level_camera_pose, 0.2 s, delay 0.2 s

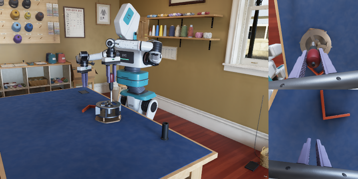R -409 454 1792, 1 100 0, -49 0 -87, 17. L -153 336 1485, 1 100 0, -73 0 -68, 37. Base. Camera 622, 1 26 97, 100 -3 0
R398614698501600500451500413017 L462584621501600500427500432037 B500500500

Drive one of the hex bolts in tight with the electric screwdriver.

L461585621500600500427500432000
